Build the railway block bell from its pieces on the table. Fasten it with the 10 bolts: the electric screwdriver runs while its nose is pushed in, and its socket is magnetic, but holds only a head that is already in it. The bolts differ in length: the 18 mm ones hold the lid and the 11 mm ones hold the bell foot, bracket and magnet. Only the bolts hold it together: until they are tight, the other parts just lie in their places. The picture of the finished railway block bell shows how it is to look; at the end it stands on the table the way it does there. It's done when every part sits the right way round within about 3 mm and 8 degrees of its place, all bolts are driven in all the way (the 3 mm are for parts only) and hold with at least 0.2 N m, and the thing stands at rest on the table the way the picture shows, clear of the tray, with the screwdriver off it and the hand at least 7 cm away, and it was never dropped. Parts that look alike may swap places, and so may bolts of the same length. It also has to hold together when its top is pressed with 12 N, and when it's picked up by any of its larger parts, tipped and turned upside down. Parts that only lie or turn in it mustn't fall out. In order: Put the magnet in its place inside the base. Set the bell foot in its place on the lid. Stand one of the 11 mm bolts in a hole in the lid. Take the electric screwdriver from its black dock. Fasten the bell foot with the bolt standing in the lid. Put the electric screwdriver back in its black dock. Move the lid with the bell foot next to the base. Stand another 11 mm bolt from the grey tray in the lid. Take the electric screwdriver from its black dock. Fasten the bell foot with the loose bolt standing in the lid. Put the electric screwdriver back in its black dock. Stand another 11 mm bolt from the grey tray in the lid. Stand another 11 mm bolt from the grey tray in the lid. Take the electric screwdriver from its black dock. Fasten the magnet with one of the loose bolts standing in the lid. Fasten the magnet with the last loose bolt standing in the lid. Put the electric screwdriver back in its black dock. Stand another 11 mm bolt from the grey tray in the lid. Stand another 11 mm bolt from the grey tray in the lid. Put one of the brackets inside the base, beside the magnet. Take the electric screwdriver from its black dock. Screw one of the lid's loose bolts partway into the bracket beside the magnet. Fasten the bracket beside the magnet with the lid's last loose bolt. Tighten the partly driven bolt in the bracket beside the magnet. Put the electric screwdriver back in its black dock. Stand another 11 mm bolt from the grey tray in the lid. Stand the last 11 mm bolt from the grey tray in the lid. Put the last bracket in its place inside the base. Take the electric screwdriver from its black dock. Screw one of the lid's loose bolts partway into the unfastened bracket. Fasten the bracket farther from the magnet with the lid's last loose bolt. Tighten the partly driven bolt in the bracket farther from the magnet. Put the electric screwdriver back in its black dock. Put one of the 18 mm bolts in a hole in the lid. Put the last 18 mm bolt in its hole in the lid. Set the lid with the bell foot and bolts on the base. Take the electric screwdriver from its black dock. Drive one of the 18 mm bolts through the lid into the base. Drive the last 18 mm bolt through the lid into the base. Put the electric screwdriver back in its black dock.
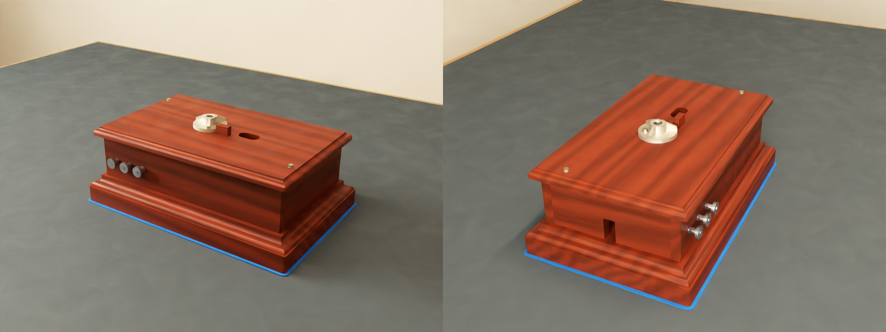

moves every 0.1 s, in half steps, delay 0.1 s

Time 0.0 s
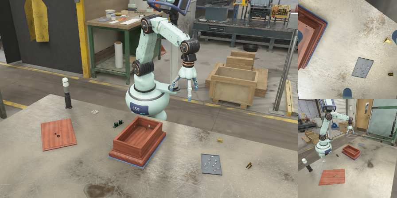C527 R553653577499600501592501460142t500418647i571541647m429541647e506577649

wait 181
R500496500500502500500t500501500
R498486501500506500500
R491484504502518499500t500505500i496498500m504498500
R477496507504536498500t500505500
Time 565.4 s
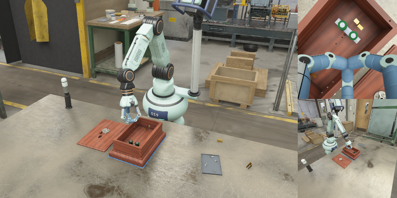C527 R478688558511594468403518518000t500492632i507504632m493504633e507575636

R466514593
R464524594502502499500
R467534590502502499500
R469540585501502502500
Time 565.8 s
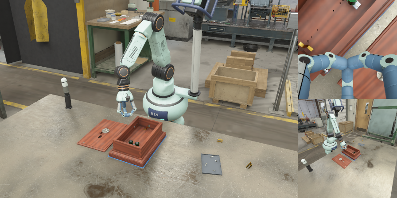C527 R470694581511594467404518520000t500492632i507503632m493504633e507572643

R472548581501502502500
R471556580503502501500
R474556573503502501500
R480556566m506495495
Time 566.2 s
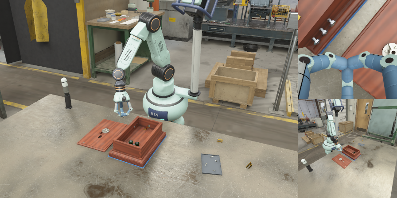C527 R465704596510594467404518521000t500492632i507503632m493504633e501574643

R484552553502502499500
R488548542
R492538529501502502500
R496528515i493497495
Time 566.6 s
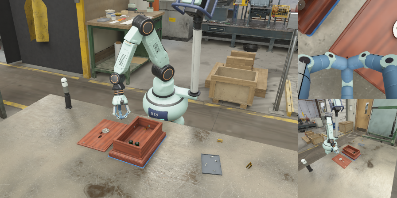C527 R462714605510594467404518522000t500492632i507503632m493504633e492578640

R498516505
R498506501
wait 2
R500500500
hold
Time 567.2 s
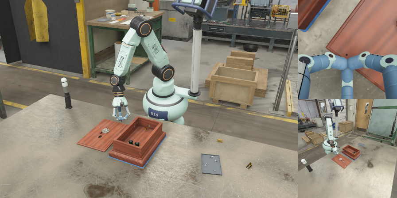C527 R461717606510594467404518523000t500492632i507504632m493504633e490579640

hold
hold
Ri493496495
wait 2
R501504497m508496494
R504510491
R504512491
R504510494
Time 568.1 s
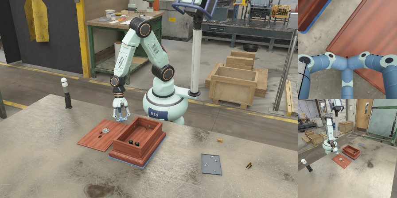C527 R462718604510594467404518523000t500492632i507504632m493504633e490580638

hold
R501502497
hold
R500500500
hold
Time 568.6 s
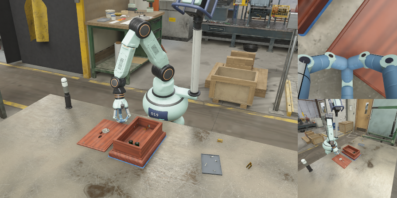C527 R462719604509594467404518523000t500492632i507504632m493504633e489581638

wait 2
R498500501
R498502501
hold
R500504500
R500504500
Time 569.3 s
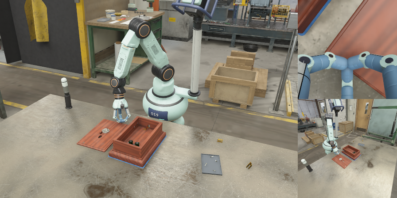C527 R462719604509594467404518523000t500492632i507504632m493504633e489581637

R500504500
R500504500
hold
hold
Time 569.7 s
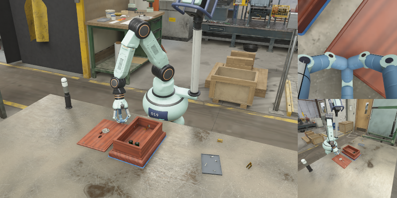C527 R462720604509594467404518523000t500492632i507503632m493504633e488581637

R500502500
hold
hold
hold
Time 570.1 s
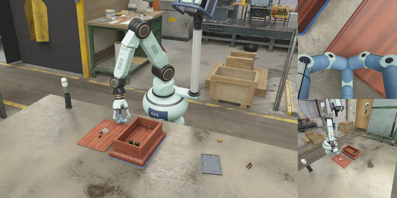C527 R462720604509594467404518523000t500492632i507503632m493504633e488581637

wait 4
R502502499
R504502498
hold
R503502501m507496494
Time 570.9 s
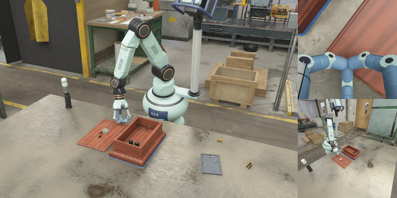C527 R462720604509594467404518523000t500492632i507504632m493504633e488581637

R503502501500498500500
R502502504
R499502503
hold
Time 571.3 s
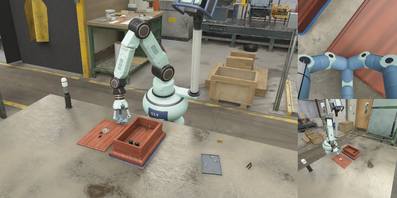C527 R462720604510594467404517522000t500492632i507504632m493504633e488581637

R498500501
R496500500
R496502497
R498502496
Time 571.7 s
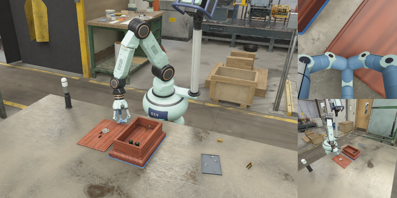C527 R462721604510594467404518522000t500492632i507503632m493504633e488582637

R501502497
R503502496
R504502498
R504500500
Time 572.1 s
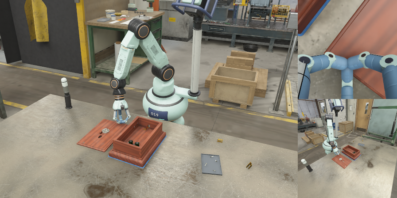C527 R462721604510594467404517522000t500492632i507503632m493504633e488582637

R504500503t500505497m508496494
R503502505
R500502504
R497502504
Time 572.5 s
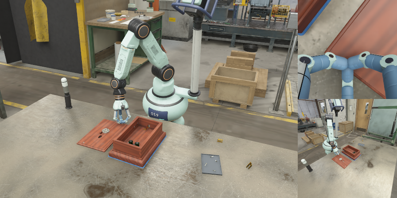C527 R462721604510594467404518522000t500493632i507504632m493504633e488582637

R498502501
R497502499
hold
R499500498
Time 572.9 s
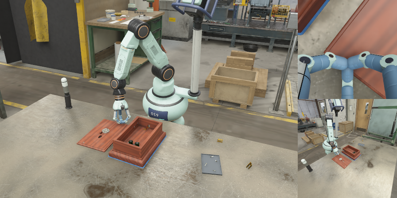C527 R462721604510594467404518522000t500492632i507503632m493504633e487582637

hold
R500502500
hold
hold
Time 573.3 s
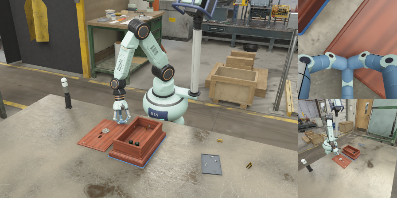C527 R462722604510594467404518522000t500492632i507503632m493504633e487582636

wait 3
Ri494497496m506496495
Rt500502499i497499498m503498498
Rt500499500i501500500m499500500
Rt500497500i503501500m497502500
Rt500495500i505503500m496503500
